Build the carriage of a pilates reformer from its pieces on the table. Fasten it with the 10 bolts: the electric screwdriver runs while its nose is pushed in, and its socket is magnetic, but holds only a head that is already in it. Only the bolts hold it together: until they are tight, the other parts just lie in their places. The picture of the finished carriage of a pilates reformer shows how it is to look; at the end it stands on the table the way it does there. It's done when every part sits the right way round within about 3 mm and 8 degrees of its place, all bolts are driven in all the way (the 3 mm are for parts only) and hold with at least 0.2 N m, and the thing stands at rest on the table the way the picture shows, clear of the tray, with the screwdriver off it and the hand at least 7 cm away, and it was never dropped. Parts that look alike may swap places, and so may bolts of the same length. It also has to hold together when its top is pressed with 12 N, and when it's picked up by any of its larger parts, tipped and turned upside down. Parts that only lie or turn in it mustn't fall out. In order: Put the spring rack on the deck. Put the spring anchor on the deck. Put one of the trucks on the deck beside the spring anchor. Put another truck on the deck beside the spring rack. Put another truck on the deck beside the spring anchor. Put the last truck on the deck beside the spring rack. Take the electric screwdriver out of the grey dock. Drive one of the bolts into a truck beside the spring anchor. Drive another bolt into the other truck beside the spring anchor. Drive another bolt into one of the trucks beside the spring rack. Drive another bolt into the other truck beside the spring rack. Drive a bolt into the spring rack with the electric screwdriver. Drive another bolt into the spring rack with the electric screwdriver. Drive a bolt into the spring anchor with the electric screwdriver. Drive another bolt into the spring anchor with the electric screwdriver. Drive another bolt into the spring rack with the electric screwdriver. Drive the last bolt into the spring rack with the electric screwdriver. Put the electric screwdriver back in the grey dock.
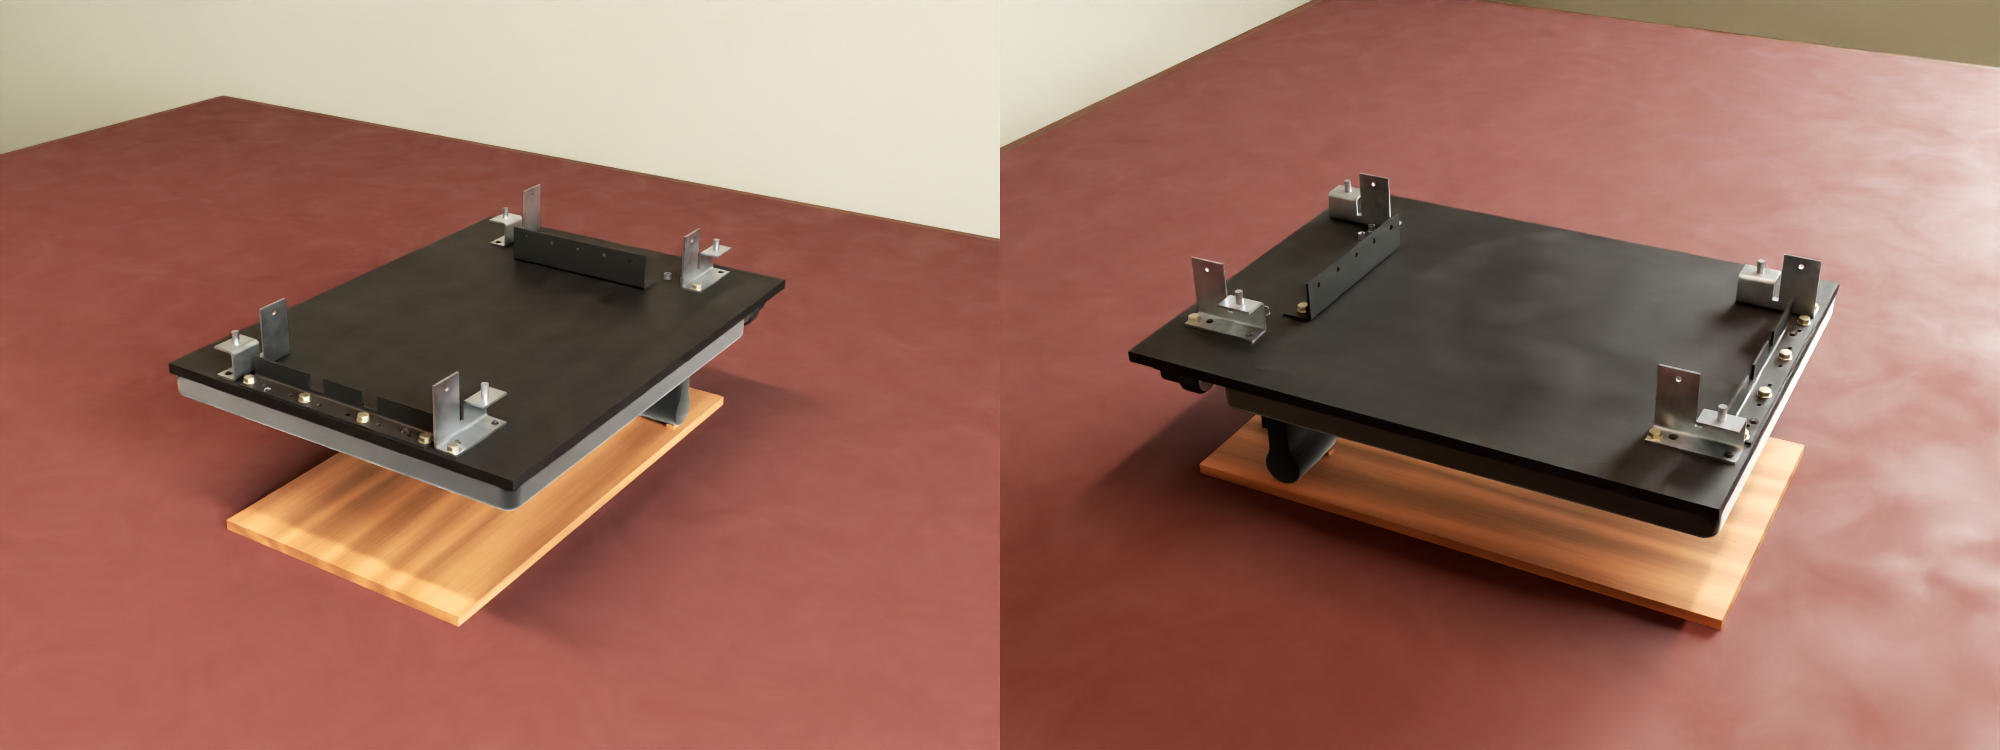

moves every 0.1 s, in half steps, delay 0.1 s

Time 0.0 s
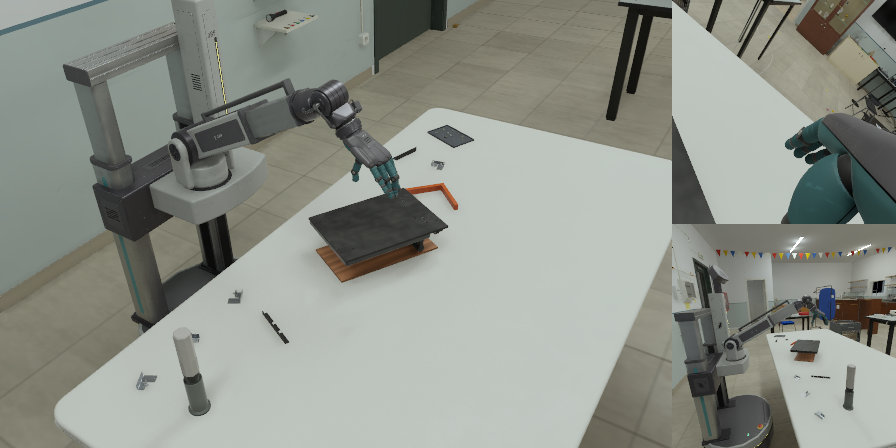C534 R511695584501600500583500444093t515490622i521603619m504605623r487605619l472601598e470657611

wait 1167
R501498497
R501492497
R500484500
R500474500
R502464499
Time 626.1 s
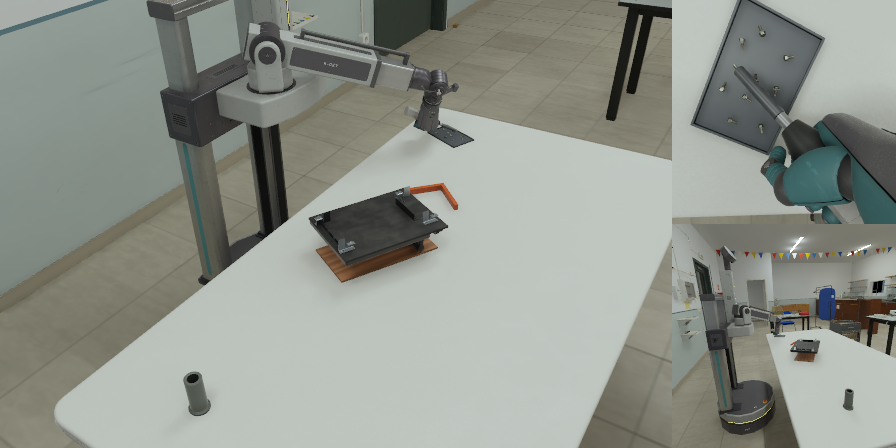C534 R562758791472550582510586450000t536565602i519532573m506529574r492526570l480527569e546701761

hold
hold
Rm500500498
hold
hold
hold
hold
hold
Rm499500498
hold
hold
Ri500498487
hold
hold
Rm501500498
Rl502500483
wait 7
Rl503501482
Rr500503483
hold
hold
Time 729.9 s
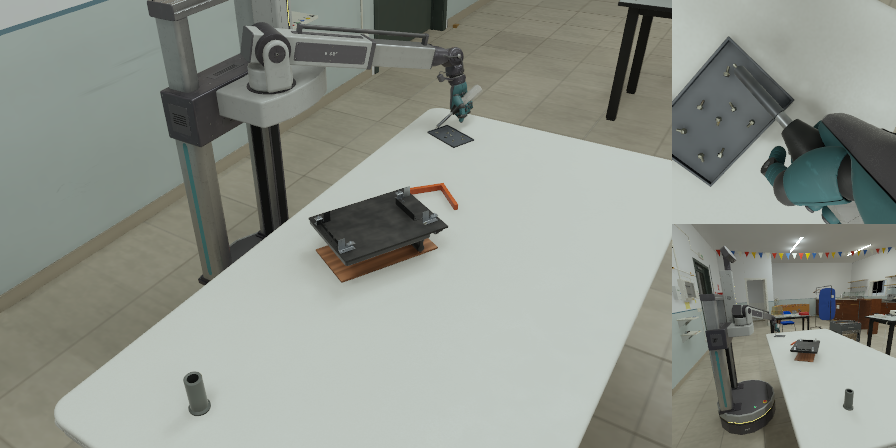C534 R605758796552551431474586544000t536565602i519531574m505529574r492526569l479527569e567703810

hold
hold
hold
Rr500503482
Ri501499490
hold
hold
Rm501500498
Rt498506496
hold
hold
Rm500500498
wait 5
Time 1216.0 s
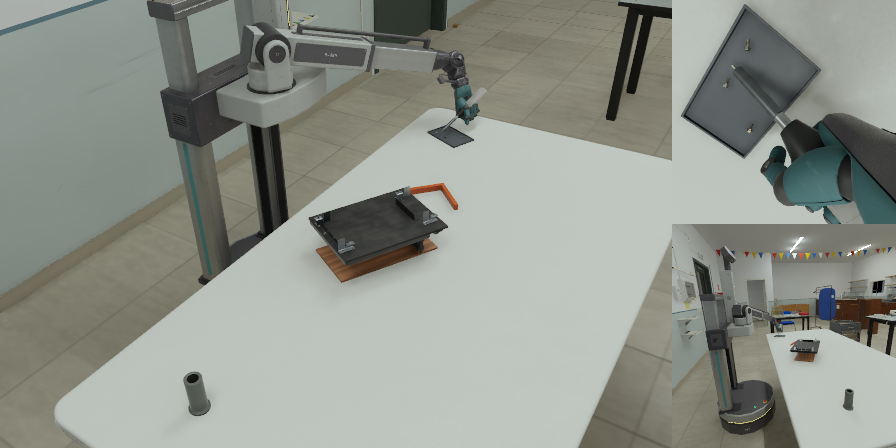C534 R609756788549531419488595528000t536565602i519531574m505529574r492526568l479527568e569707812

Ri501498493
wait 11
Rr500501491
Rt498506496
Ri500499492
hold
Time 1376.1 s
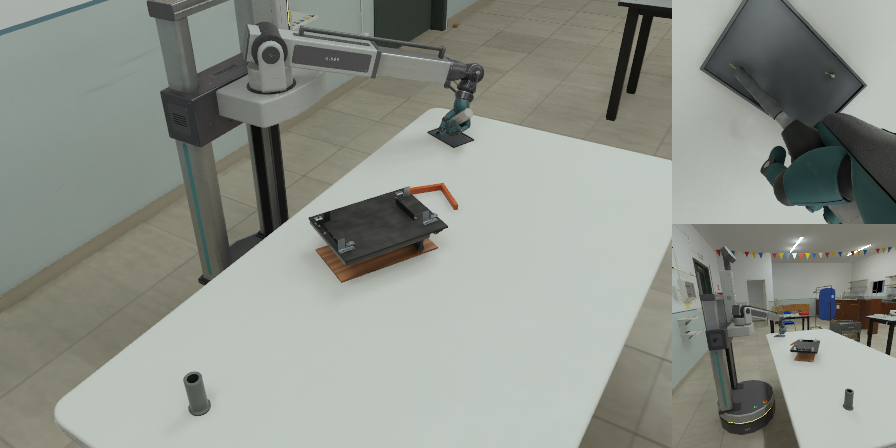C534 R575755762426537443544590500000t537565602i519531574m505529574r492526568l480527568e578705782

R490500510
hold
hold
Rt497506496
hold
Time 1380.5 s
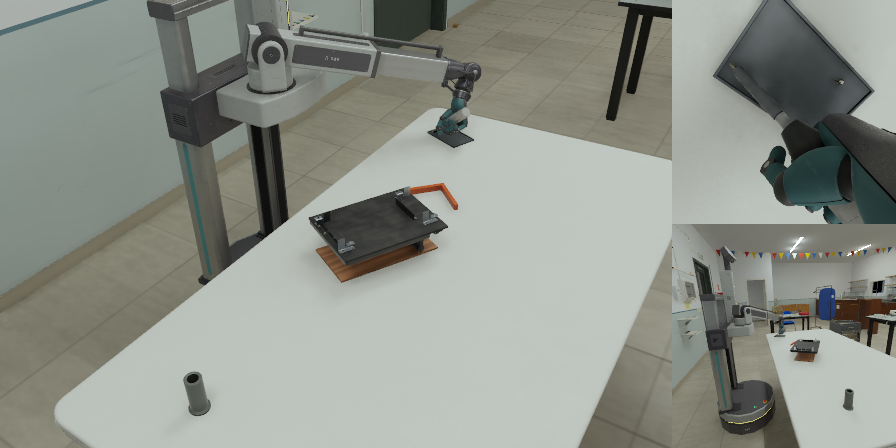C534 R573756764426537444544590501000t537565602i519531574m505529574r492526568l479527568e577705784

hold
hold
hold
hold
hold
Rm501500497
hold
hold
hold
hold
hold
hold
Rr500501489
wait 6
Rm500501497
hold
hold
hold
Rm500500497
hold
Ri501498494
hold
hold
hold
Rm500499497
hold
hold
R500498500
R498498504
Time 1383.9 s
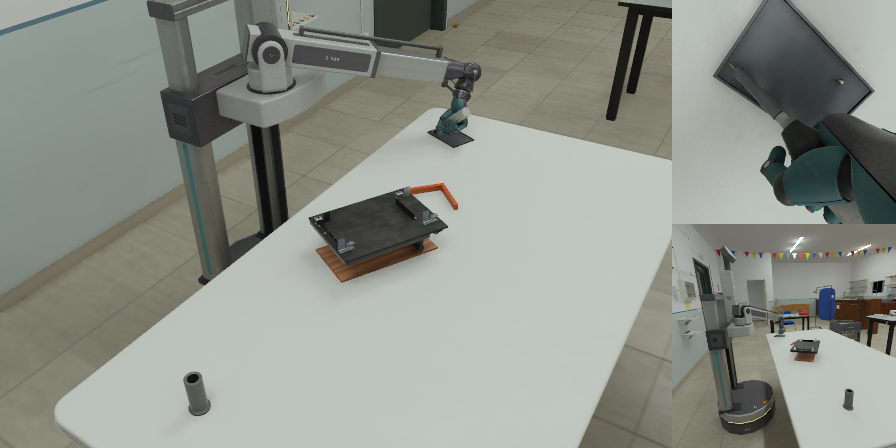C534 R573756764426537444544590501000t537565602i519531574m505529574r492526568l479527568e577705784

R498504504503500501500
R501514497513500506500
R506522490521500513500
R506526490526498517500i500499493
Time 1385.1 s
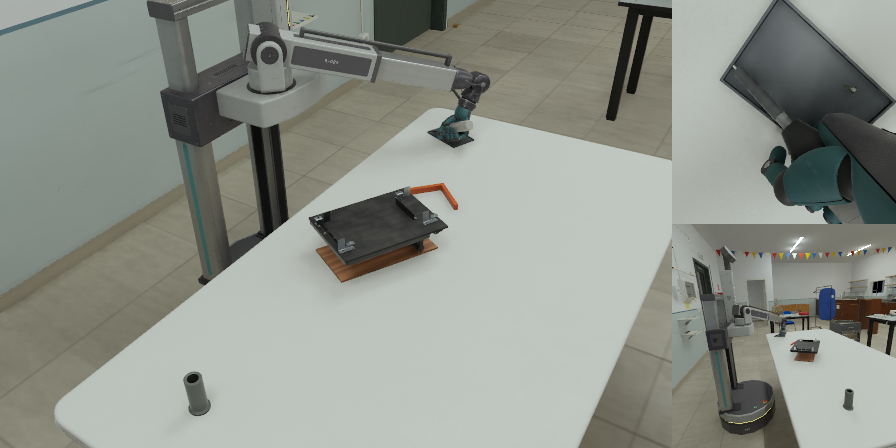C534 R573761764419534452530594516000t536565602i519532573m505529574r492526568l479527568e584710776

R502504499506490487500
R504500495505492488500
R506494490t497506497
R509486483
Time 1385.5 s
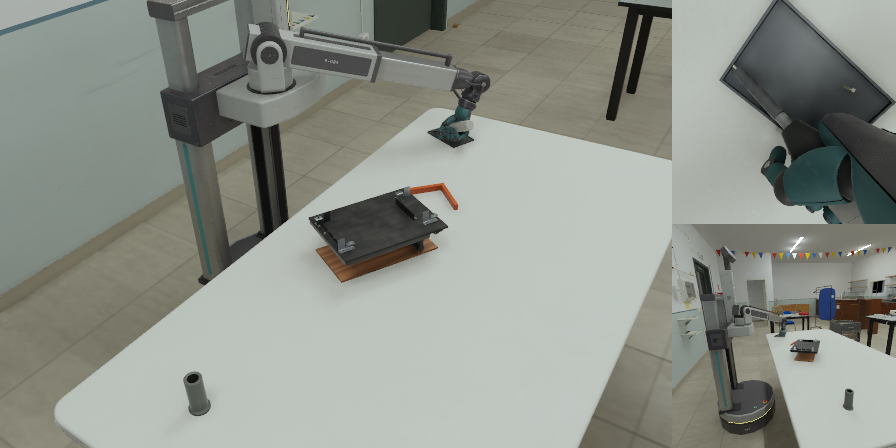C534 R574761764421537451533593518000t536565602i519532573m505529574r492526568l479527568e583709776

R512480477
R513478479
R510482485
R505490493t498506496r500501489
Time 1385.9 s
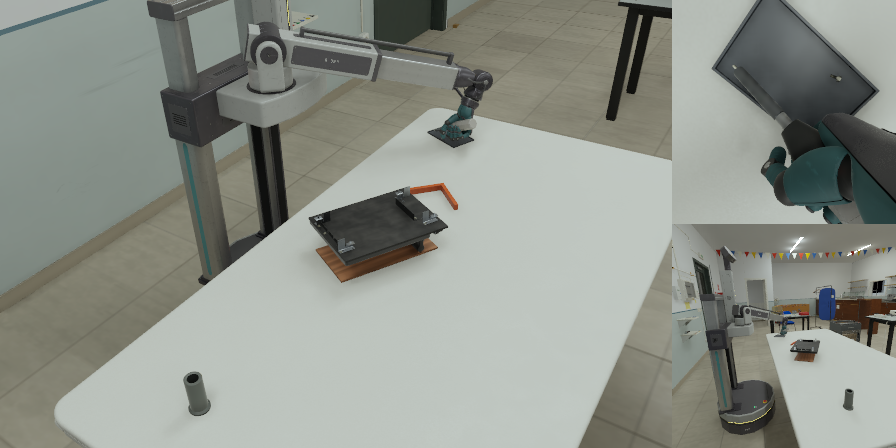C534 R576758760422538450533593518000t536565602i519532573m505529574r492526568l479527568e584707773

hold
Ri501498494
Rm501500497
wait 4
Rm500500497
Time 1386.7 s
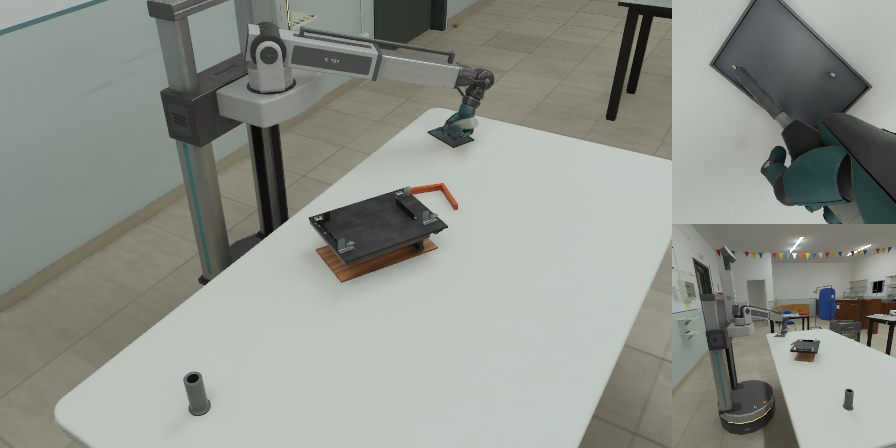C534 R577757759422537450533593518000t536565602i519531574m506529574r492526568l479527568e585706772

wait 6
Rl504501484
hold
Ri500498493
Rt498505497
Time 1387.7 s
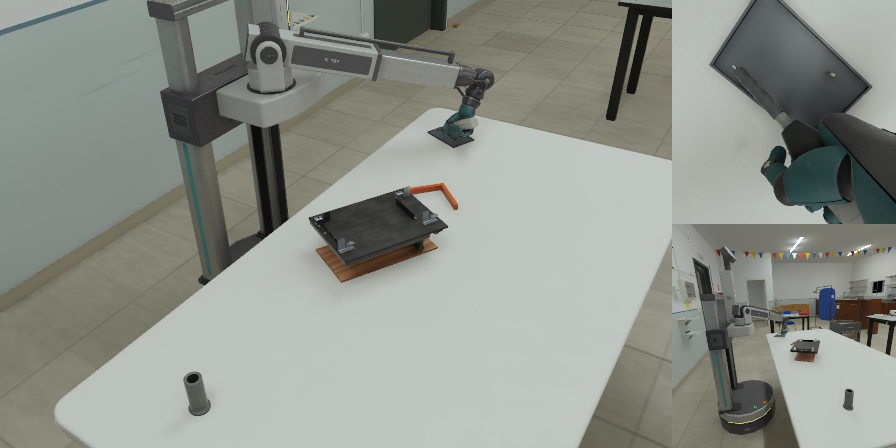C534 R577757759422537450533593518000t536565602i519531574m506529574r492526568l479527568e585706772

hold
Rm499500497
Rl503501485
hold
hold
hold
hold
Rm501500497
hold
hold
hold
Ri501498493
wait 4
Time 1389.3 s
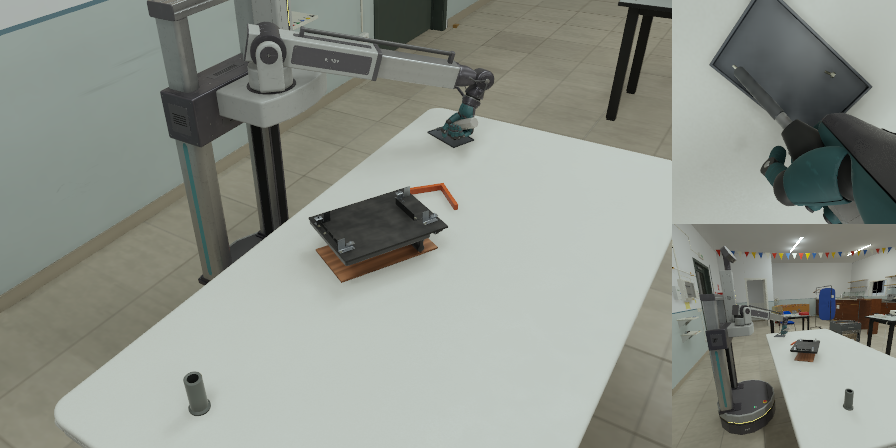C534 R577757759422537450533593518000t537565602i519531574m506529574r492526568l479527568e585706772

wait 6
Ri500499493
hold
hold
hold
hold
Rm500501497
Rt497505497
hold
hold
Rm500500497
Ri501498493
hold
hold
Rl503501485
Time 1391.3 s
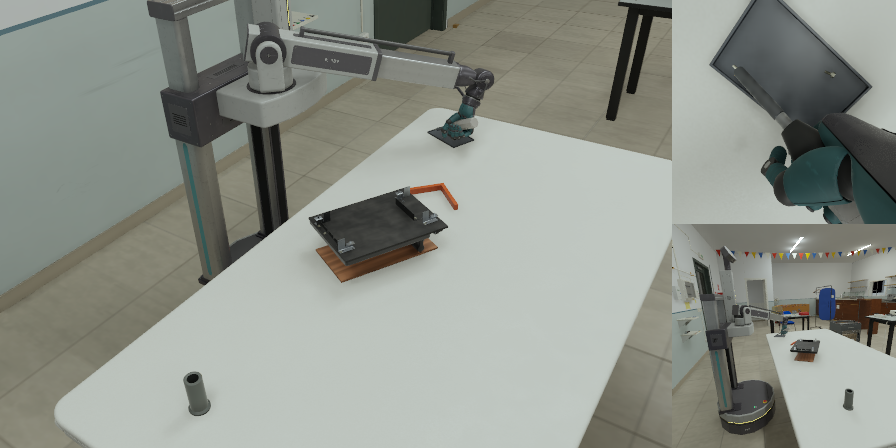C534 R577757759422537450533593518000t536565602i519531573m505529574r492526568l479527568e585706772

Rm500499497
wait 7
Rt498505497
hold
hold
hold
hold
hold
hold
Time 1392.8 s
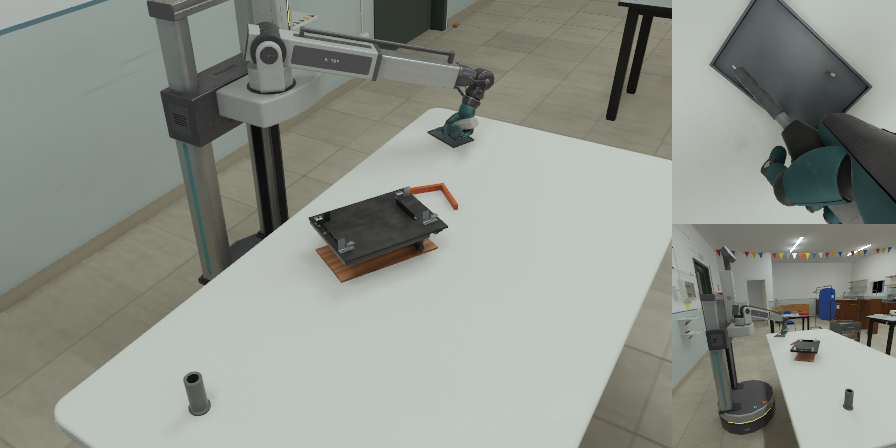C534 R577757759422537450533593518000t536565602i519531573m505529574r492526568l479527568e585706772

hold
hold
hold
hold
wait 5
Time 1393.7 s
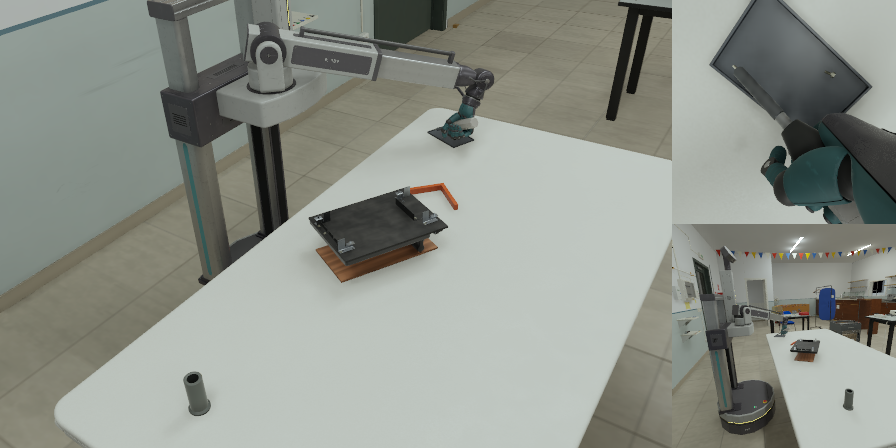C534 R577757759422537450533593518000t536565602i519531573m505529574r492526568l479527568e585706772

hold
hold
hold
hold
Rm501500497
hold
hold
hold
Rm500500497
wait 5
Ri500499494
hold
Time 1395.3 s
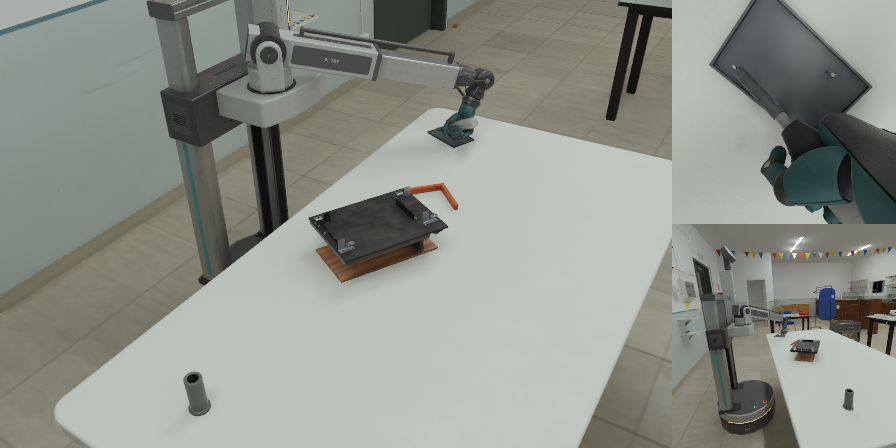C534 R577757759422537450533593518000t536565601i519532574m506529574r492526568l479527568e585706772

Rm500500497
hold
hold
hold
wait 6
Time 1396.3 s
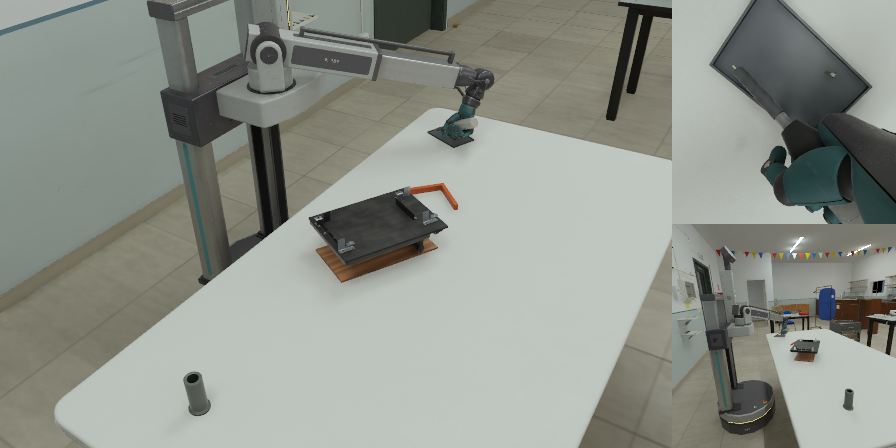C534 R577757759422537450533593518000t536565601i519532574m506529574r492526568l479527568e585706772

hold
Rm499500497
hold
Ri501498493
hold
Rm500500497
hold
Rm501500497
Rl504501485
hold
Rt498506497
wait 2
Rl503501485
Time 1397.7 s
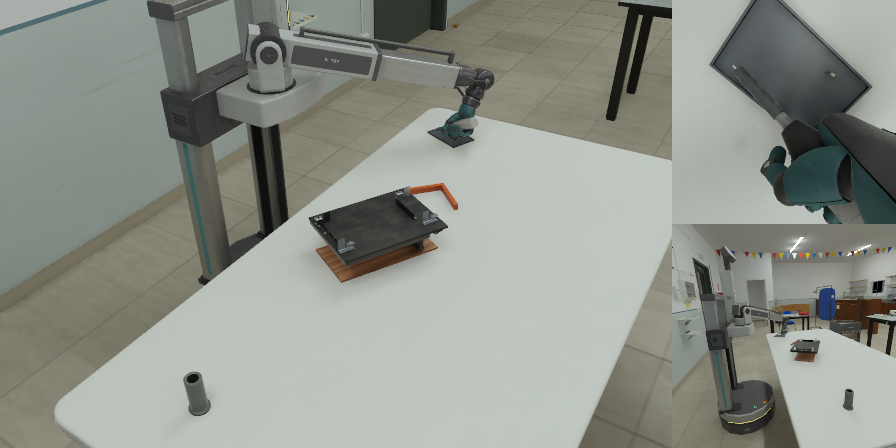C534 R577757759422537450533593518000t537565602i519531574m506529574r492526568l479527568e585706772

hold
R499490494
R495478487499500498500
R483472471495502496500
R471472450493504495500
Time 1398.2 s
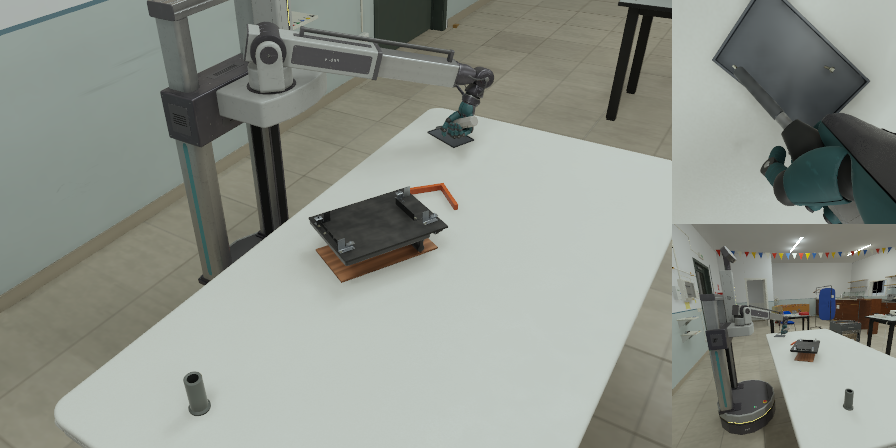C534 R576754758422537450533593517000t537565602i519531574m506529574r492526568l479527568e584704772

R459470429488506495500
R449468416485508495500i500498493
R444468410485508495500
R444466407485506495500
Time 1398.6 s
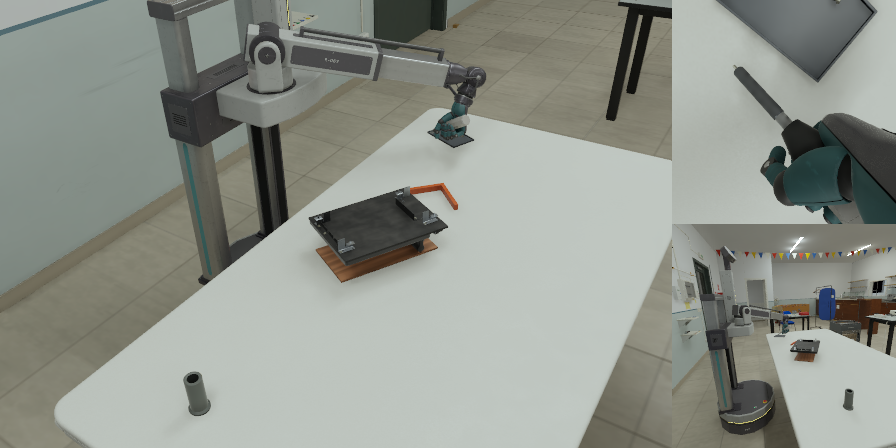C534 R566748742420535451537593507000t537565602i519531574m506529574r492526568l479527568e575699762

R444466407485506495500
R444468407484506496500
R444470407483506494500
R444472407483506494500
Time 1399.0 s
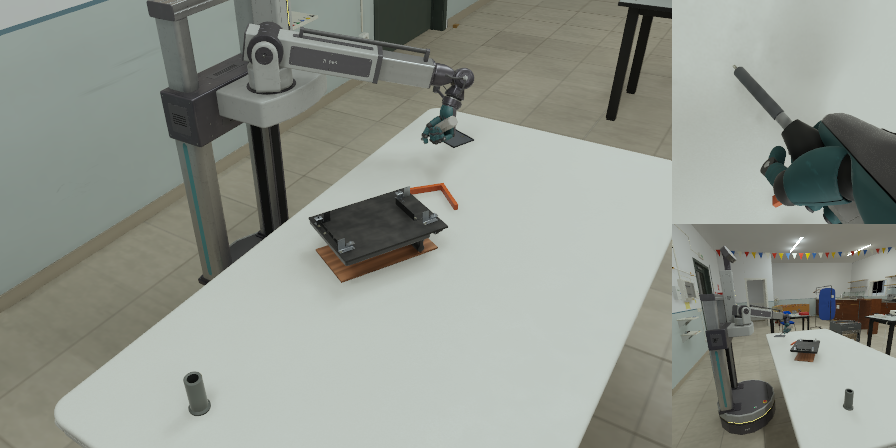C534 R554742723419532451540592495000t537565602i519531573m506529574r492526568l479527568e563694748

R443472408485506495500
R443470408485506495500
R443470408483506494500
R444470410483506494500
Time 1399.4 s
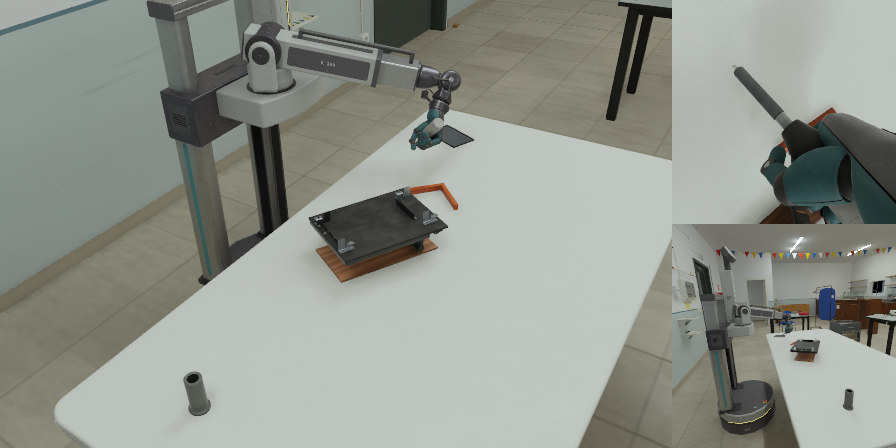C534 R542736704418530452543589482000t537565602i519531573m506529574r492526568l479527568e550690735

R444470410483506494500
R444470410483508494500
R444472410483508494500
R444470410484506496500
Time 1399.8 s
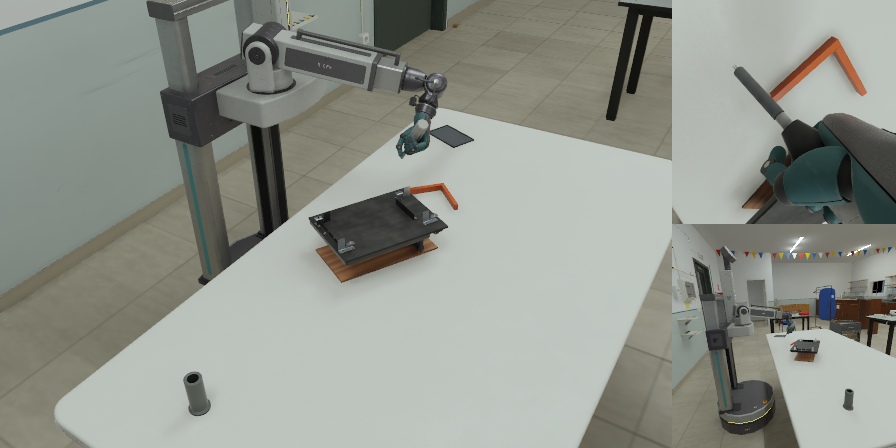C534 R529730685416528454545584469000t537565602i519531573m506529574r492526568l479527568e538687722

R444470410484506496500
R444472410483506494500
R443474408483506494500
R441476409483506494500
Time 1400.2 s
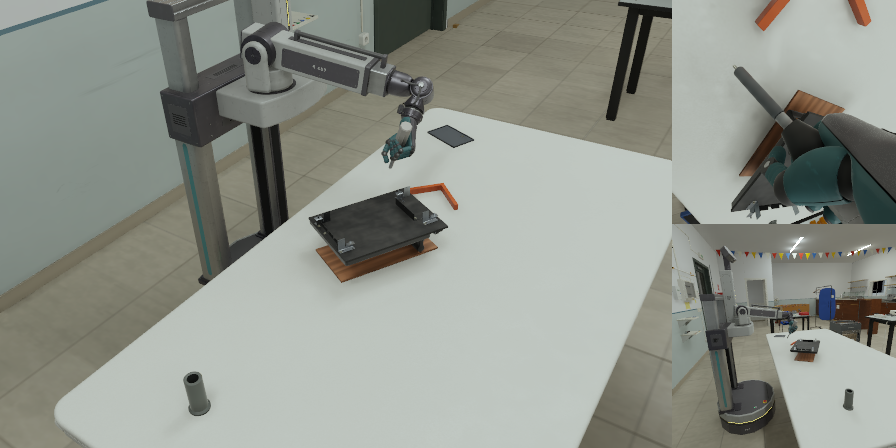C534 R517724667414525456545578456000t537565602i519531573m506529574r492526568l479527568e527684710

R441476409483506494500
R443474408483506494500m500500497
R443474408483506494500
R441476409483506494500
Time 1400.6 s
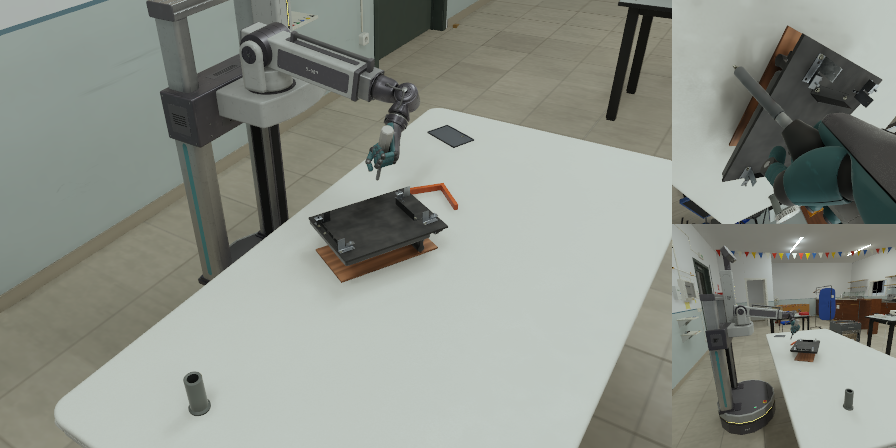C534 R504719648412523458545570444000t537565602i519531573m506529574r492526568l479527568e517682697

R441476409483506494500
R441476409483506494500
R441476409480506493500
R442476407480506493500i501499494
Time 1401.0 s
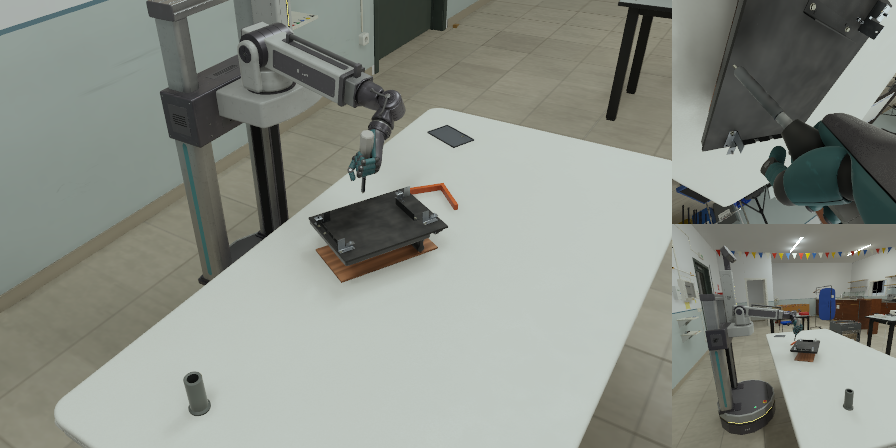C534 R491714629411521460544561434000t537565602i519531573m506529574r492526568l479527568e507680684

R442476407483506494500
R443478406483506494500
R447480413483506494500t497505496
R452484424485504495500
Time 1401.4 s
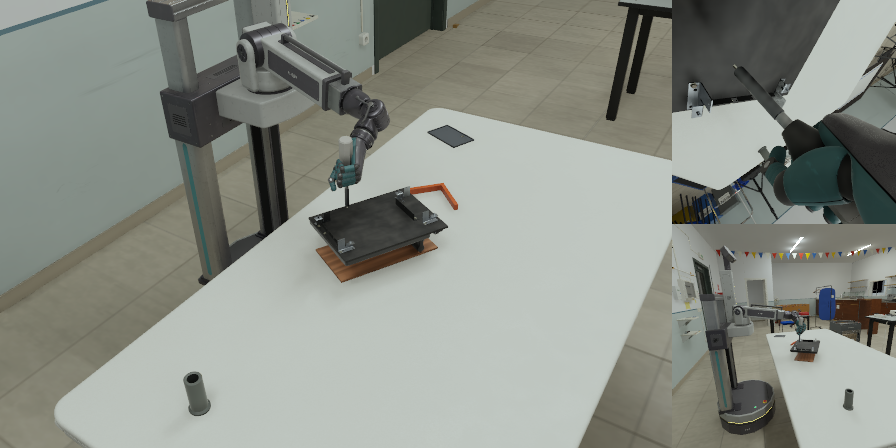C534 R478709610409520463542549424000t537565602i519532574m506529574r492526568l479527568e498679669

R463488443488502495500
R474492459491502496500
R489494476t498504498
R497498490
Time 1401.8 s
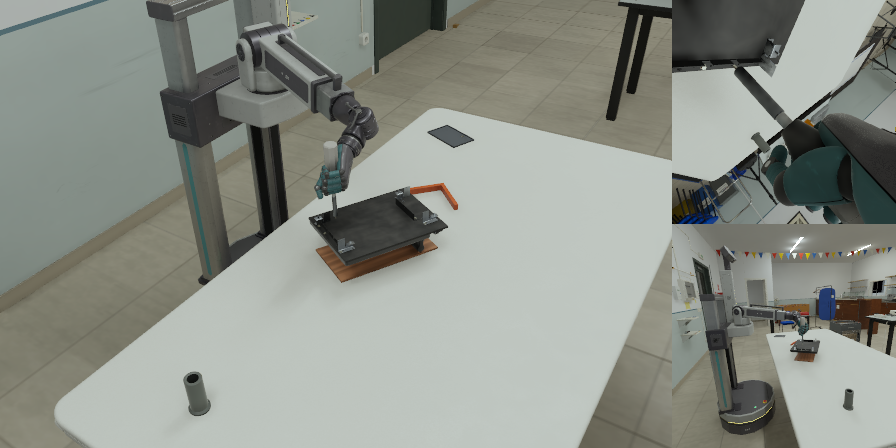C534 R470707599408519465540542419000t536566600i519532574m506529574r492526568l479527568e492679659

hold
hold
Rt498504499
R502498499500500500500
hold
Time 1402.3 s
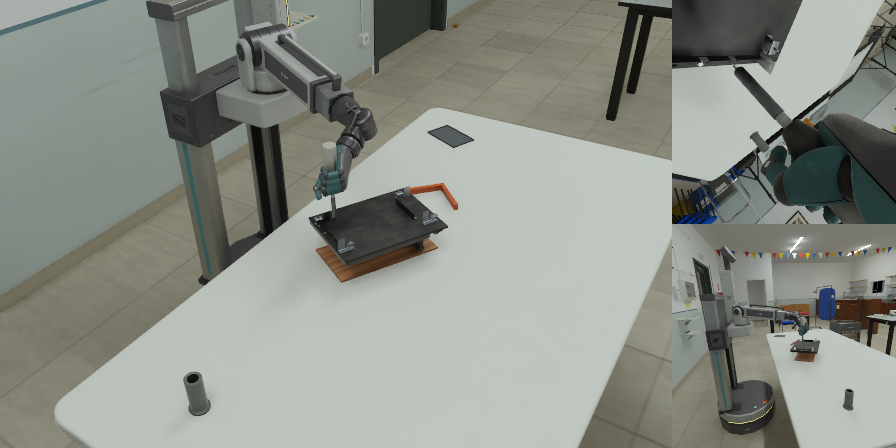C534 R470707598409519464541542419000t536565601i519532574m506529574r492526568l479527568e492679658

Rm499500497l502501486
Ri500498493
hold
hold
Rm500500497
Rl503501486
Rt498505497m501500497
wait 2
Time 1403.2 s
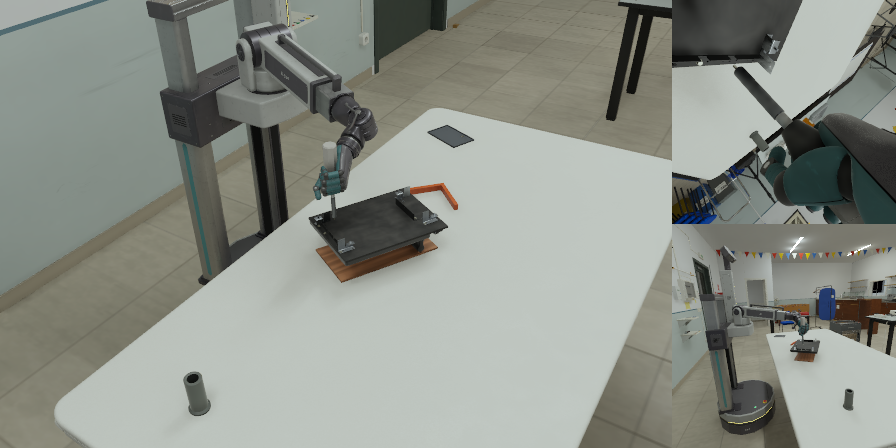C534 R470707598408519464540542419000t537565602i519531573m506529574r492526568l479527568e492680658

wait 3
Rt497505496
hold
Rl503501485
hold
Rm500500498
Rt498504498i501499494
hold
hold
Rt498504499l504501485
hold
hold
Rl503501485
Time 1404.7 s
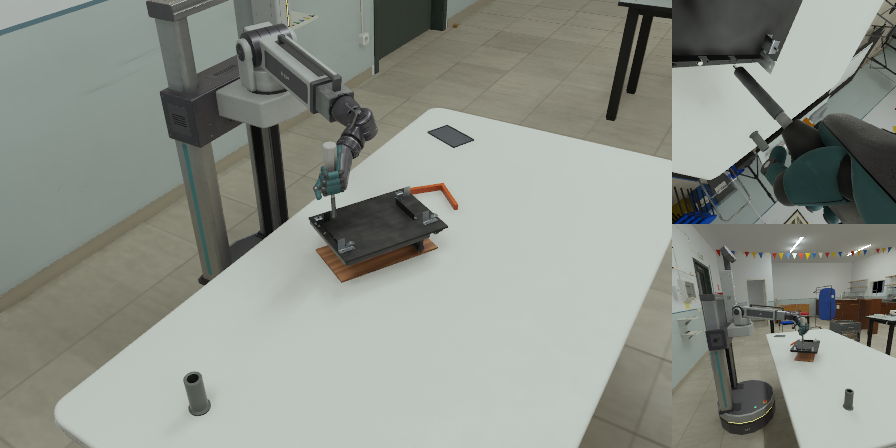C534 R470707598408519464540542419000t536565602i519531574m506529574r492526568l480527568e492680658

hold
hold
hold
Rt498505497
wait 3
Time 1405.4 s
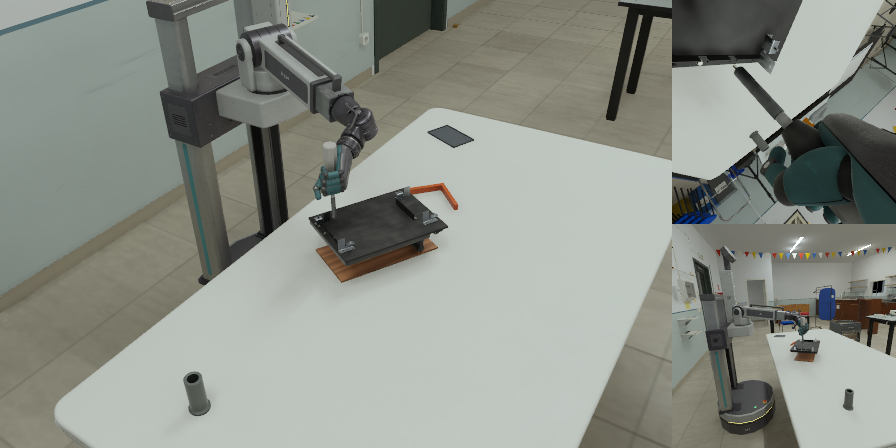C534 R470707598408519464540542419000t537565602i519531574m506529574r492526568l479527568e492680658

Ri500499493
hold
hold
hold
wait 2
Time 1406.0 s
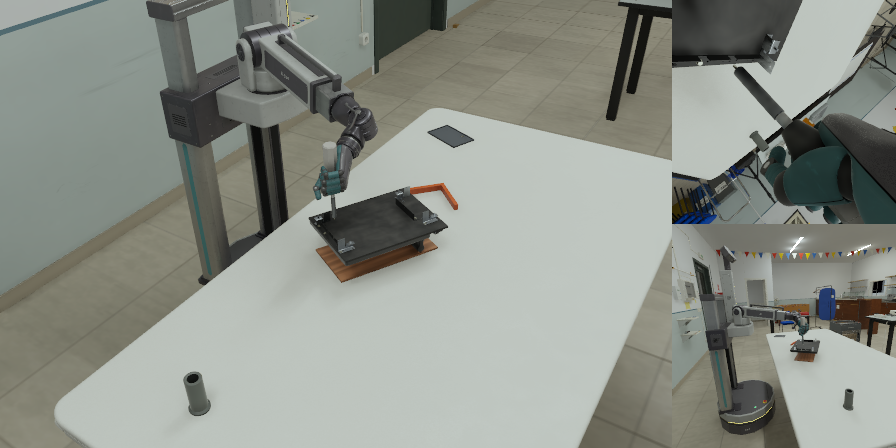C534 R470707598408519464540542419000t536566601i519532573m506529574r492526568l479527568e492680658

Rt497506496
hold
hold
hold
Rr500502489
Rt498505497
hold
hold
hold
Rt498505498
Ri501498494l503501485
hold
hold
hold
Rr500501489
hold
hold
Rm499500498
hold
hold
hold
Rt498506496m500500498
hold
Rm501500498
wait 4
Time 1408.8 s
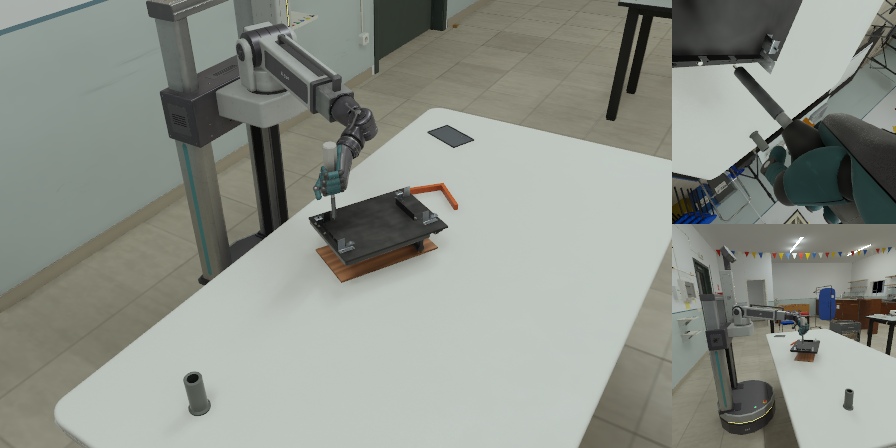C534 R470707598408519464540542419000t537565602i519531574m506529574r492526568l479527568e492680658

Ri501499493
hold
Rr500501488
Rl502501486
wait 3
Ri500499494
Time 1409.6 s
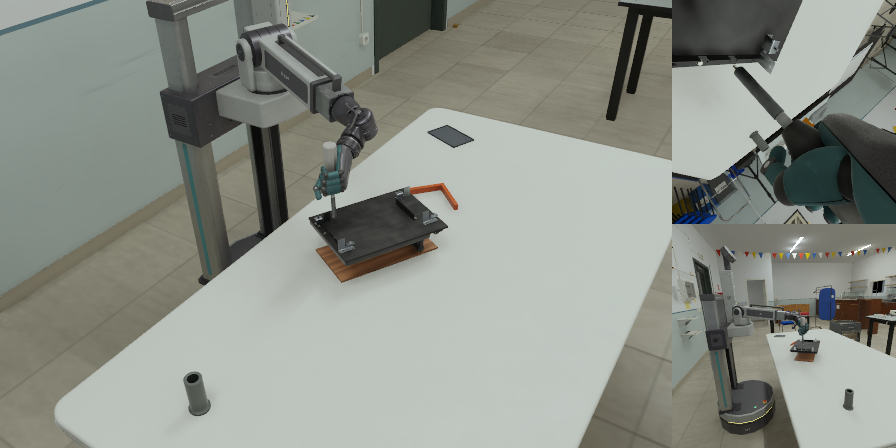C534 R470707598408519464540542419000t537565602i519532573m506529574r492526568l479527568e492680658

Rt497505497l503501485
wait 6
Rl503501485
hold
hold
R499500494i501498494
R496500481
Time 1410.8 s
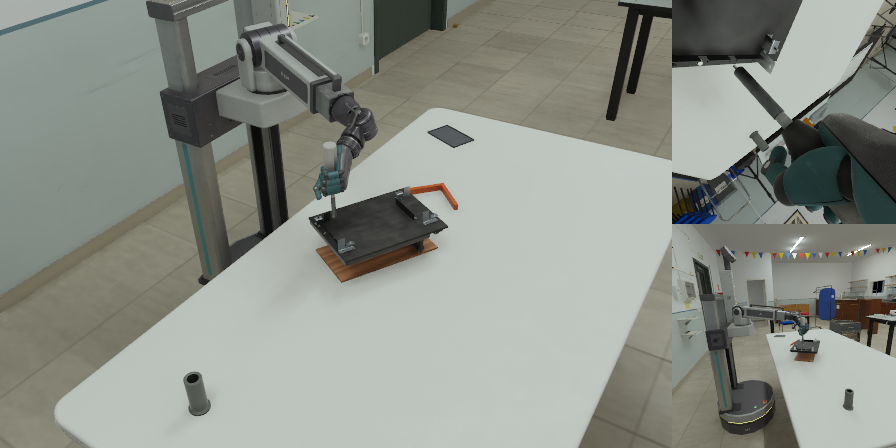C534 R470707598408519464540542419000t536565602i519532573m506529574r492526568l479527568e492680658

R490504467501500497500
R485510453m499499497
R485522458
R491536477t498504498
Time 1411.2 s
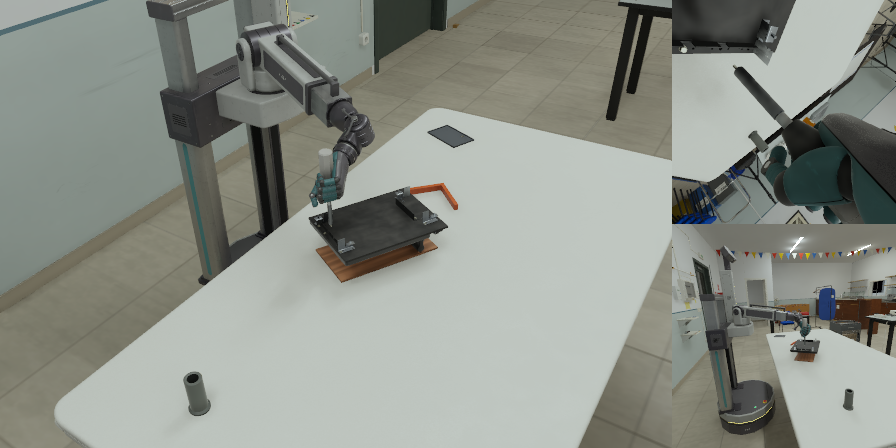C534 R467709591408519465540542419000t536565602i519531574m505529574r492526568l479527568e490681652

R499538494
R503530501
R503518501m500500498
Rl504501485
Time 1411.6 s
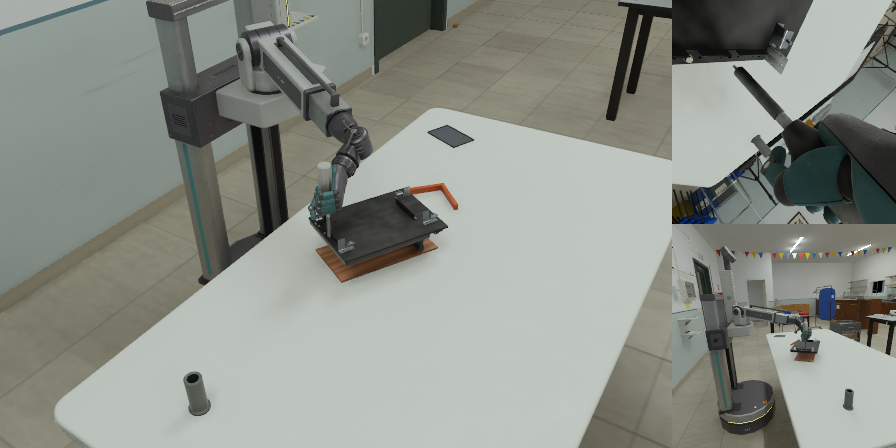C534 R467716589408519464540542419000t536565602i519531574m505528574r492526568l479527568e490687650

R500500500m501500498
R500500500501500497500
hold
Ri500499493
hold
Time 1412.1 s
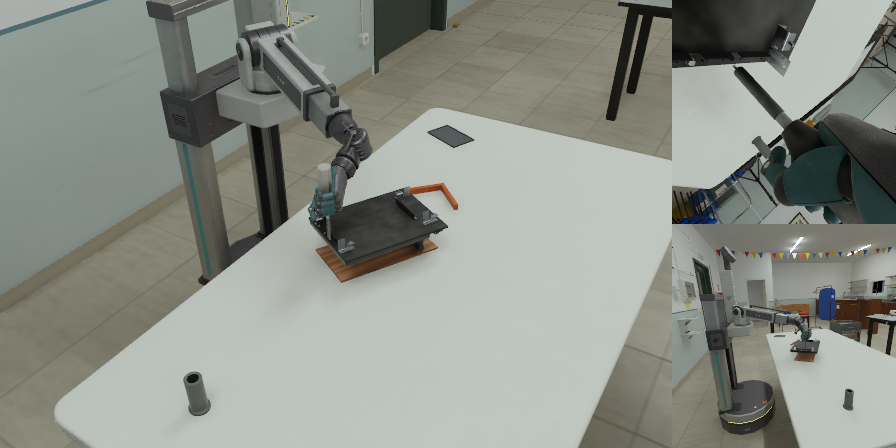C534 R467717589409519464541541419000t536565602i519531574m506529574r492526568l480527568e489688650

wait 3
Rl503501485
hold
hold
Rm500501497
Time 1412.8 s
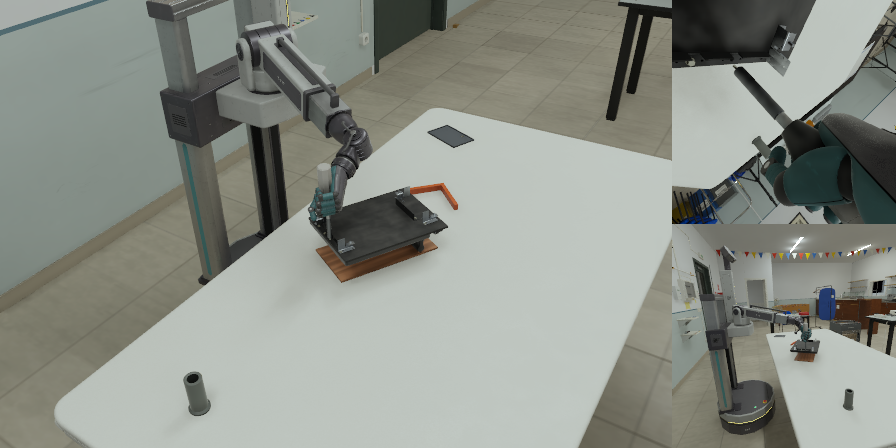C534 R467717589409519464541541419000t536565602i519532573m506529574r492526568l479527568e489688650

hold
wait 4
Ri501498494m500500498
Rr501501489l503501485
hold
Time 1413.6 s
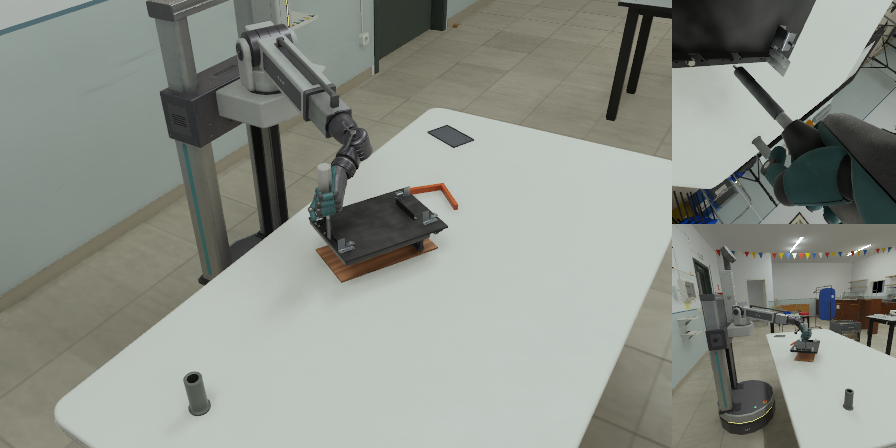C534 R467717589409519464541541419000t536565602i519531574m506529574r492526568l479527568e489688650

Rt498505497
Rl502500485
hold
hold
Rm500499498l503501485
hold
Rr500501489
Rl503501485
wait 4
Rm500500497
hold
hold
hold
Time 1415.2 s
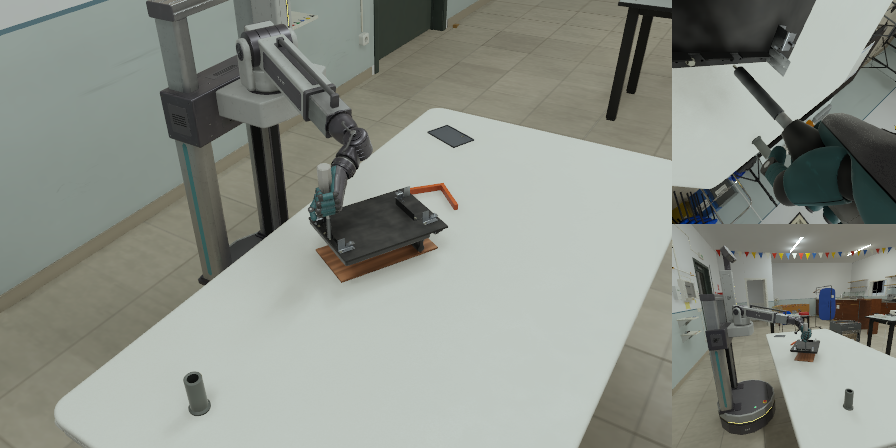C534 R467717589409519464541541419000t536565602i519532573m506529574r492526568l479527568e489688650

hold
hold
Ri500499493
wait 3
Rr499500488
hold
Rl504501485
Rm500501498
Rr500501489
hold
Rl503501485
hold
hold
R503498501i501498494m500500498
R505500501
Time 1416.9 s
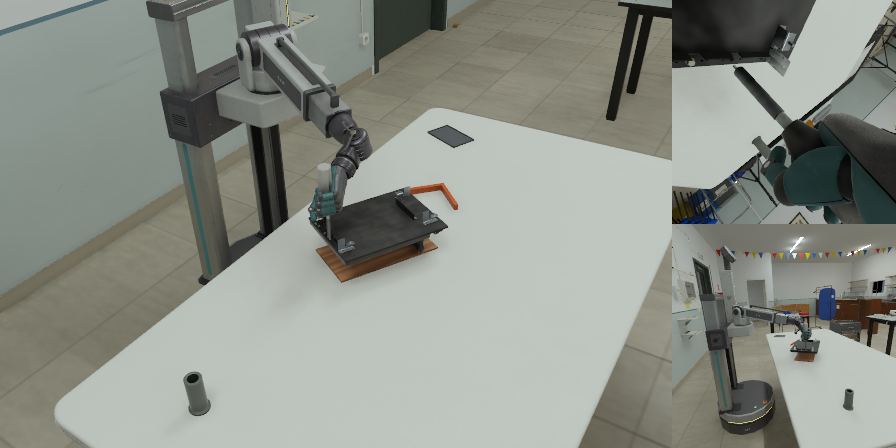C534 R467717589409519464541541419000t536565602i519532573m505529574r491526568l479527568e489688650

R506504503
Rr501501489
hold
Rm500499497
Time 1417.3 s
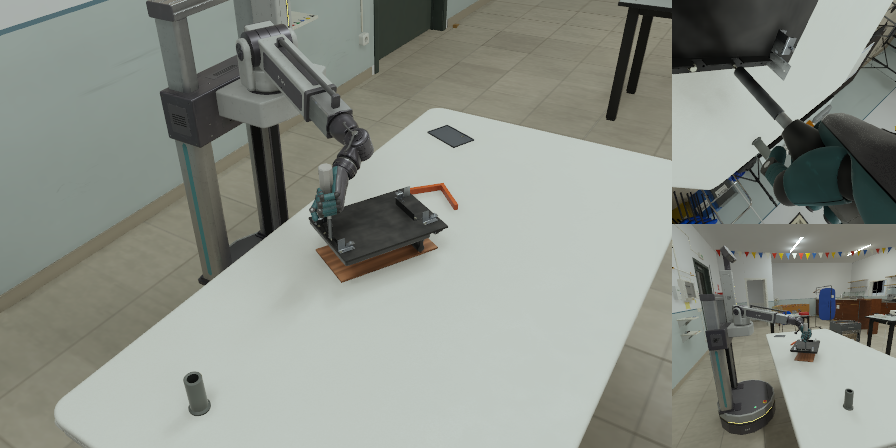C534 R467717590409519464541541419000t536565602i519531574m505529574r491526568l479527568e490688650

hold
hold
hold
hold
Rr500502489
Rm500500498
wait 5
R502500499
R502504499
R502506499i500499493l502500485
R501506502
